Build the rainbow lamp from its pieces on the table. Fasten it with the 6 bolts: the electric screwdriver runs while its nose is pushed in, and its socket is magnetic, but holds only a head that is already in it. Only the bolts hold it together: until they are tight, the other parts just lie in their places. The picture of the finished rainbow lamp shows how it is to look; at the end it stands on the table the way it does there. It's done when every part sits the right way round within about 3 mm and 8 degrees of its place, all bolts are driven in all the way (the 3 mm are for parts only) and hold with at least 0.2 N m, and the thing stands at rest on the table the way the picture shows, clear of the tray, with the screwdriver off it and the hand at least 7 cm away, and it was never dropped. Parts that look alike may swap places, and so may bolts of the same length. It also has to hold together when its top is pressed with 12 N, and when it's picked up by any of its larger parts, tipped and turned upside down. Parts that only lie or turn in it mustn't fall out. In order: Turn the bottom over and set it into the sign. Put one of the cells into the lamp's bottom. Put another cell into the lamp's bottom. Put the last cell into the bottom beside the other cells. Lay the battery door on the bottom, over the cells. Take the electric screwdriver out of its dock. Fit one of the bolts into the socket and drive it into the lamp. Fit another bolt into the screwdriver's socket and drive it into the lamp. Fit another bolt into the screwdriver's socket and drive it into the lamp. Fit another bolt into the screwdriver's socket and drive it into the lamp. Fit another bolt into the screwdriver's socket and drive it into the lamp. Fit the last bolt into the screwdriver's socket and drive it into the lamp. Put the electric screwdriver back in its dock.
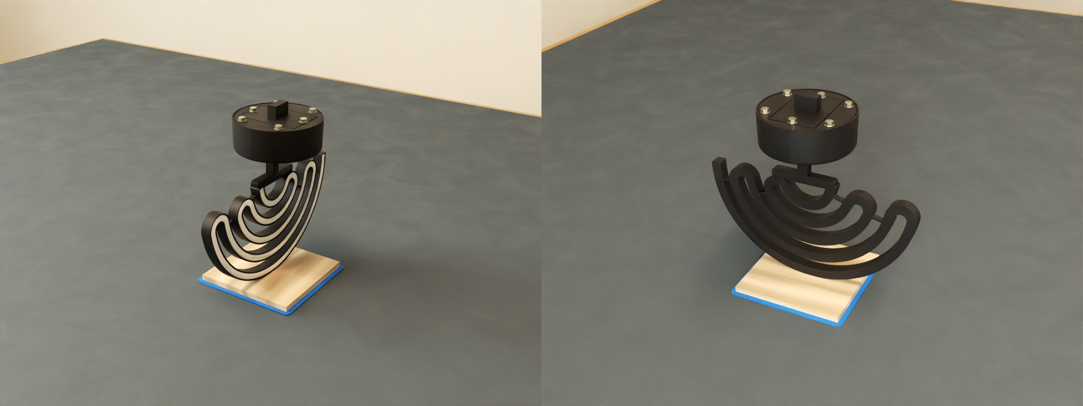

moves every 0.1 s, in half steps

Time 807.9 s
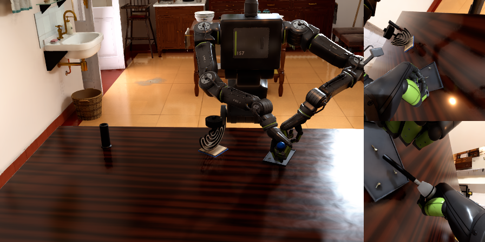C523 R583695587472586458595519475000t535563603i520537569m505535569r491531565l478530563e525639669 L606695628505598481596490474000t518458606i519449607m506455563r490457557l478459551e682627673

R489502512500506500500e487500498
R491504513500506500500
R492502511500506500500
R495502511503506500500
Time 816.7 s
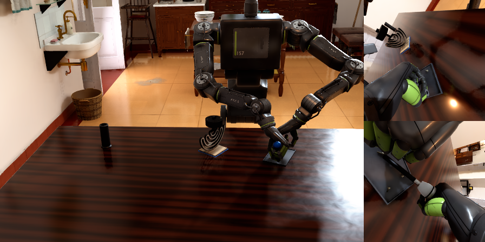C523 R581696591469586460593520469000t535563603i520537569m505535569r491531565l478530563e520639670 L603700629504598481595490470000t518458606i519449607m506455564r490457557l478459552e680631672

R495482487 L519464494500492500500t500505500i499493500m500501509r500502508l500501504
R494486491 L513472495l500501503
Lm500500505r500501504
R497494500 L499494502r500500502l500500502
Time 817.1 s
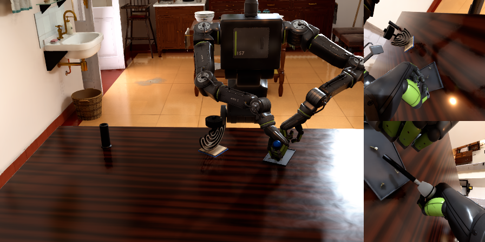C523 R580693589469586460593520469000t535563603i520537569m505535569r491531565l478530563e521638669 L606694628505598481596490473000t518463606i518443607m506456573r490460565l478460556e683628674

Rm500509486 Ll500500502
hold
hold
Ll500500501
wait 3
Ll501501501
hold
hold
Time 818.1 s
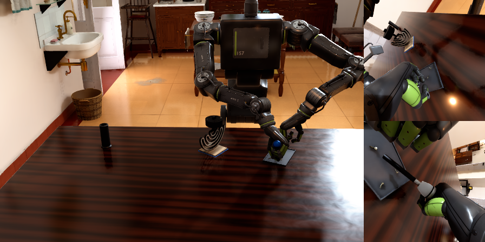C523 R580693589469586460593519469000t535563603i520537570m505535569r491531565l478530563e521638669 L606694628505598481596490473000t518463606i518442608m506456574r490459566l479461560e682628673

hold
Ri500507487
hold
Rm501509487
hold
hold
Ri501507486
hold
hold
Rm500509487
hold
hold
hold
hold
Ri502507486m499509487
hold
hold
hold
hold
hold
hold
Rr499511490
hold
Ri501507486m500510487
hold
hold
hold
hold
hold
Rr498511491
hold
hold
hold
hold
hold
hold
Rm501509487
hold
Rr499511491
hold
hold
hold
Rm500509487
hold
hold
hold
Rm499509487
hold
hold
hold
hold
Ri500507487
hold
hold
hold
Ri501507486m500509487
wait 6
Rm501509487 Lt500498500i500502500
Ri502507486 Lt500496500i501505500
Lt500496500
Lt500496500i501505500
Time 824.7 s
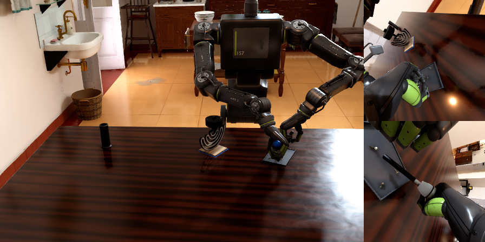C523 R580693589469586460593519469000t535563603i520537569m506535569r491531565l478530563e521638669 L606694628505598481596490473000t518460606i519446608m506456574r490459566l479461560e682628673

Lt500497500i500503500
Lt500497498i500504498m500500499r500500499l500500499
Rm500509487 Lt502488492i502512492m500500497r500500497l500500498
Lt504480485i505519485l501500497
Lt504476481i505521482m500500497r500500497
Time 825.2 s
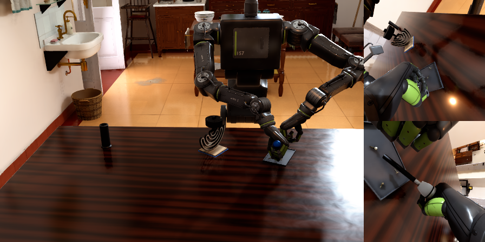C523 R580693589469586460593519469000t535563603i520537569m506535569r491531565l478530563e521638669 L606694628505598481596490473000t518458606i519449607m507456572r490460564l479461558e682628673

Lm500500497r500500497l501499497
Rm499509487 Lm500500497r500500497
Li505521482m500500497r500500497l500500498
Ri501507486 Li505522482m500500497r500500497l500500498
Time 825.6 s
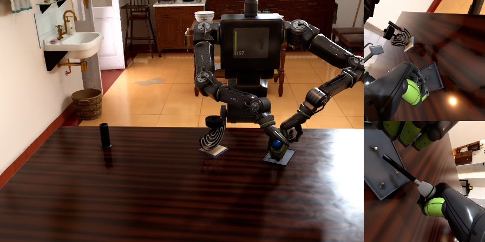C523 R580693589469586460593519469000t535563603i520537569m505535569r491531565l478530563e521638669 L606694628505598481596490473000t517458606i519449607m507456568r490460560l479461555e682628673

Rr499511490 Lm500500497l500500498
Lm500500497r500499497l500499498
Lm500500497l500499498
Lt504478483i505520484m500499498
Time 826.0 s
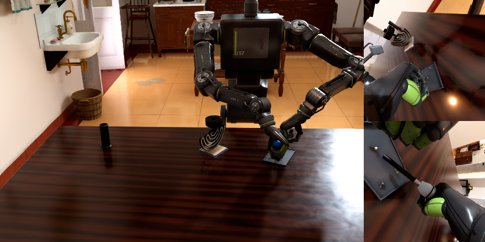C523 R580693589469586460593519469000t535563603i520537569m505535569r491531565l478530563e521638669 L606694628505598481596490473000t517458606i519449607m507456564r490459557l479460552e682628673

Lr499499499l500499499
Lr499498499
Lt504479483
Rm500509487 Lr500499500
Li505520484
Lt504478483
hold
Rr498511491
Lt504479484
hold
hold
Rr499511491
Li505519485
hold
Rm501509487
hold
hold
Ri500507487
hold
Rm500509487
hold
hold
Ri501507486
hold
hold
Rm499509487
hold
hold
hold
hold
Ri502507486
hold
Rm500509487
hold
hold
hold
hold
hold
hold
hold
Ri501507486
hold
hold
Rm501509487
hold
hold
hold
hold
Rm500509487
hold
hold
hold
hold
hold
Rm499509487
hold
hold
hold
hold
hold
hold
hold
hold
Rm500509487
hold
hold
hold
hold
hold
hold
Ri500507487r499511490
hold
hold
hold
Rm501509487
Ri501507486
hold
hold
hold
Rm500509487r498511491
hold
hold
Ri502507486
hold
hold
Rl501510485
Rm499509487r499511491
hold
hold
hold
hold
Rl500509485
Ri501507486
hold
Rm500509487
hold
hold
hold
Rl500509485
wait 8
Rm501509487
hold
hold
hold
hold
Rm500509487
hold
hold
hold
Ri500507487
Rm499509487
hold
hold
hold
Ri501507486
hold
hold
Rm500509487
hold
hold
Ri502507486
hold
hold
hold
hold
hold
hold
Rm501509487
hold
Rr499511490
hold
Ri501507486
Rm500509487
hold
hold
hold
Rr498511491
Rm499509487
hold
hold
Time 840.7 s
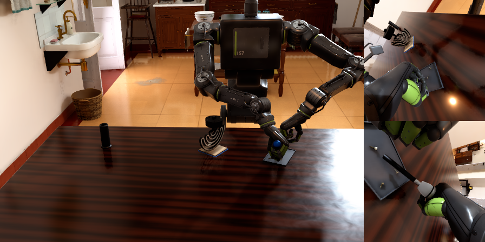C523 R580693589469586460593519469000t535563603i520537570m505535569r491531565l478530563e521638669 L606694628505598481596490473000t517458606i519449608m507455564r490457557l478459551e682628673

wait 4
Rr499511491
hold
Rm500509487
hold
R497496500 L498498499
R491494489502504501500e508480489 L495494482500504497500
R483488471502508504500e519464479 L490490462498512496500
R477488460502510504500e534458480 L487490449498516496500
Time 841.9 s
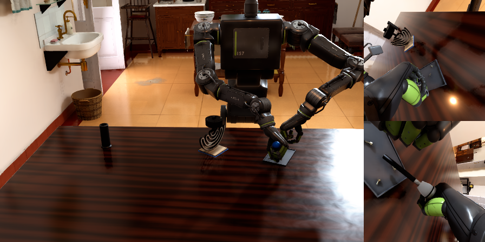C523 R578693585466586461592521466000t535563603i520537569m505535569r491531565l478530563e523634666 L605694623505598480594489469000t517458606i519449608m507455564r490457557l478459551e679628670

R477490460502512504500 L487492449499514494500
R478494465502510504500e551462489 L489496456498512496500
R482498473502508504500 L491502467498510496500
R487496481500508503500 L494502481
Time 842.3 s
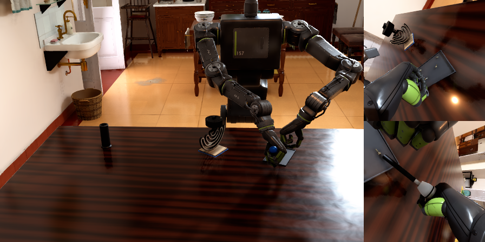C523 R573693576460585466588525460000t535563603i520537569m505535569r491531565l478530563e533626664 L603694613506598479591486460000t517458606i519449608m507455564r490457557l478459551e670628664

R493500495 L497504493498502499500
R496502502500502500500m501509487 L498502499
R498502506i500507487
hold
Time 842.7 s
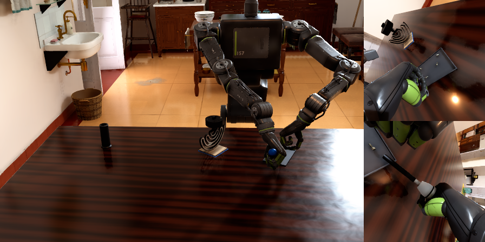C523 R572694575459585467587526458000t535563603i520537570m506535569r491531565l478530563e540624665 L603694612506597478590485459000t517458606i519449608m507455564r490457557l478459551e669629663

hold
R497496508
hold
Ri501507486m500509487
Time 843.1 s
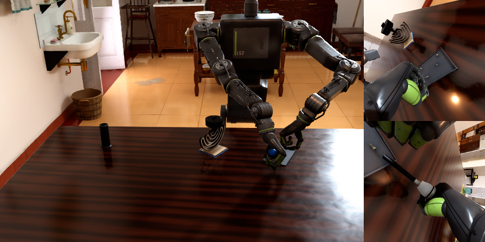C523 R572694575458585467587526458000t535563603i519537570m506536569r491531565l478530563e539625665 L603694612506597478590485459000t517458606i519449608m507455564r490457557l478459551e669629663

hold
hold
hold
hold
hold
Rm499509487
hold
Ri502507486
hold
hold
hold
hold
hold
Rm500509487
hold
hold
hold
hold
Ri501507486
hold
hold
hold
Rm501509487
hold
hold
hold
hold
hold
Rm500509487
hold
hold
hold
Rm499509487
hold
hold
hold
hold
hold
hold
hold
hold
Rm500509486
hold
hold
hold
hold
Rr499511490
hold
hold
hold
hold
Ri500507487
Rm501510487
hold
hold
hold
Ri501507486r498511491
Rm500509487
hold
hold
Rr499511491
hold
hold
hold
Ri502507486
Rm499509487
hold
hold
hold
hold
hold
hold
hold
hold
Ri501507486m500509487
hold
hold
hold
hold
hold
hold
hold
hold
hold
Rm501510487
hold
hold
hold
hold
Rm500509487
hold
hold
hold
hold
hold
Rm499509487
hold
hold
hold
hold
hold
hold
hold
hold
Rm500509487
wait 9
Ri500507486m501509487
hold
hold
hold
hold
Ri501507486
Rm500509487
hold
hold
hold
hold
hold
hold
Ri502507486m499509487
hold
hold
hold
hold
hold
hold
hold
Rm500509487
hold
hold
Ri501507487
hold
hold
hold
hold
hold
hold
Rm501509487
hold
hold
R495482504500500497500i501507486 L497498505500492500500
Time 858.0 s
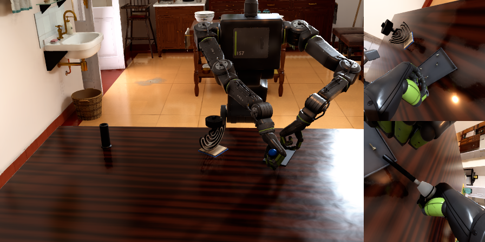C523 R572694575459585467587526458000t535563603i520537570m506535569r491531565l478530563e539625665 L603694612507597478591485460000t517458606i519449608m507455564r490457557l478459551e669629663

R488466504496500495500 L495498511502480501500
R479452502496502492500m500509487e426494487 L495498518502468504500t503482487i504516488m500500502r500501501l500500501e519496511
R471444499495502489500e427478486 L493496520502460504500t502493494i502506495r500502504l501501503
R465440495494502488500 L493496520502454504500t501503499i500496499m500500506r500503505l501502506
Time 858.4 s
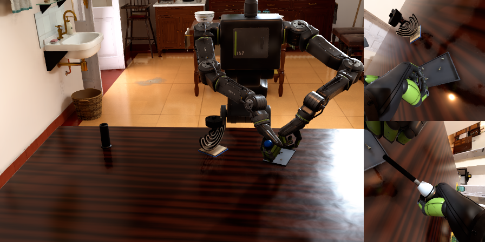C523 R568684574463586463588519456000t535563603i520537570m506535569r491531565l478530563e524623662 L602694615510598482598488485000t518458606i522449607m507455565r490459559l479460553e673628666

R456442494495502487500 L494498523502450504500t500506500i498493500m500502508r500501507l500501504
R455450491496502488500 L493498524502450504500m499501508
R460462491497500491500 L493500524502450504500i498496501l500500502
R470474494497500493500m499509487 L493500524502450504500r500500502
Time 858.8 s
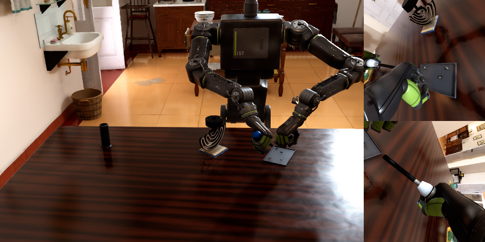C523 R559675571470587461589511455000t535563603i520537569m506535569r491531565l478530563e511621662 L601695620513599488597490523000t518464606i519442608m506457574r490459565l478460557e679629670

R476484496498502496500 L493498524501450506500m500500501
R488492499 L493498524502448504500l500500502
R496494502 L493498524502448504500
L491498523502448504500
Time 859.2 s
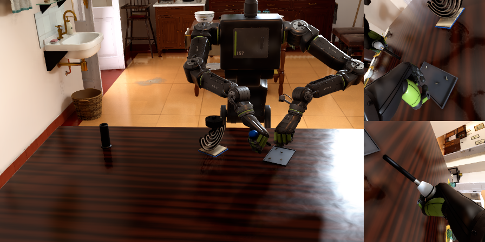C523 R557674570470587460588509454000t535563603i520537570m505535569r491531565l478530563e509620662 L599695625512599495581493558000t518464606i519442608m506457574r490460566l478461559e681632674

L493498524504446505500
R498496503 L490498525501446506500
L492498526502446504500
Rm500509487 L492500526502446504500
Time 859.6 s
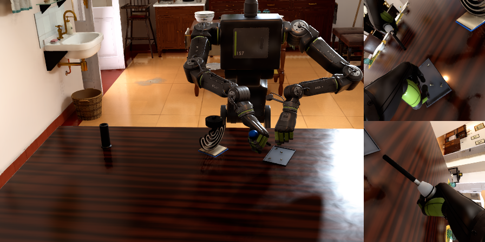C523 R557674570470587460588509454000t535563603i520537570m505535569r491531565l478530563e509620662 L598695630509600501551494586000t518464606i519442608m506457574r490460566l478461560e678640677

L492500526502446504500
L491502523502452504500e474528502
L493506520502460504500
L494510515502470501500
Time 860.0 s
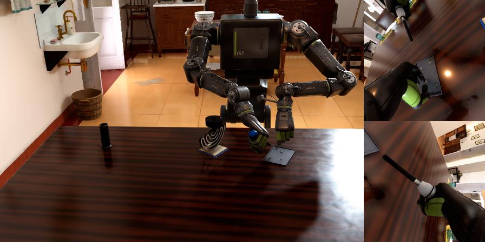C523 R557674570470587460588509454000t535563603i520537570m505535569r491531565l478530563e509620662 L596696635505600505520494598000t518464606i519442608m506457574r490460566l478461560e673646679

L496510512502478501500
Rl499509486 L499508509500486500500
L499506504
L498504503
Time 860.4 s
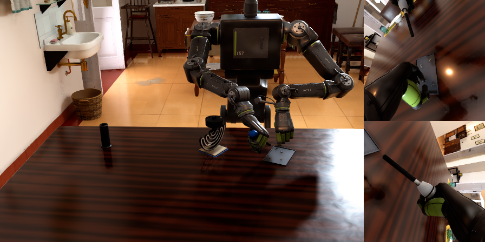C523 R557674570470587460588509454000t535563603i520537570m505535569r491531565l478530563e509620662 L596698636504600506511494599000t518464606i519442608m506457574r490460566l478461560e671649680

hold
Rl500509486
hold
Rm501509487
hold
Rl501509486
hold
hold
Rm500509487
Rl500509485
hold
hold
hold
hold
Rm499509487
hold
hold
hold
hold
hold
hold
hold
Rm500509487
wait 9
Rm501509487
hold
hold
Rl501510485
hold
Rm500509487
hold
hold
Rl500509485
hold
hold
Rm499509487
hold
hold
hold
hold
hold
hold
hold
hold
Rm500509487
hold
hold
hold
hold
hold
hold
hold
Rl500509485
hold
hold
Rm501509487
hold
hold
hold
hold
Rr498511490
Rm500509487
hold
hold
hold
Rr499511491
Rm499509487
hold
hold
hold
hold
hold
hold
hold
hold
Rm500509487
hold
hold
hold
hold
hold
hold
Rm501509486
hold
hold
hold
hold
L498502503503498500500
Rm500509487r499511491 L492512504506496499500
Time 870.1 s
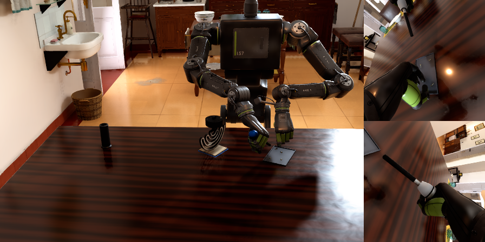C523 R557674570470587460588509454000t535563603i520537569m506535569r491531565l478530563e509620662 L596699636504600507511493599000t518464606i519442608m506457574r490460566l478461560e671649680

L489520505507496500500
L488524504507496500500
L491522503507496500500
L495516504
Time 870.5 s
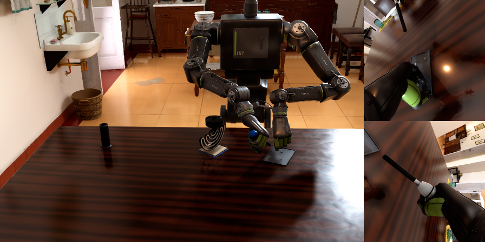C523 R557674570470587460588509454000t535563603i520537569m506535569r491531565l478530563e509620662 L594704637504599513508487599000t518464606i519442608m506457574r490460566l478461560e667652680

L496510502i500501500
Rm499509487 L499508502t500497499i500503499m500500498r500500498l501500498
L500506503m500500497r500500497
Lm500500497l501500497
